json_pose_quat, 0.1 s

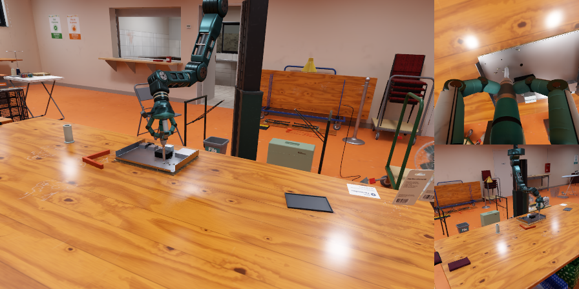R 315 391 130, -1 -1 -100, 27 -96 1, 24, tips 0 -21 135, 18 10 134, -17 10 134. Base. Camera 231 1474 494, -12 -93 -34, -99 11 5
{"arm": {"position": [0.315, 0.391, 0.130], "rotation": [0.005, 0.991, 0.137, -0.008], "gripper": 0.024, "thumb": [0.000, -0.021, 0.135], "index": [0.018, 0.010, 0.134], "middle": [-0.017, 0.010, 0.134]}, "base": [0.000, 0.000, 0.000]}

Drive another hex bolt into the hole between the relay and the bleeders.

{"arm": {"position": [0.317, 0.392, 0.126], "rotation": [0.004, 0.991, 0.136, -0.007], "gripper": 0.009, "thumb": [0.000, -0.008, 0.126], "index": [0.005, -0.004, 0.122], "middle": [-0.005, 0.003, 0.125]}}
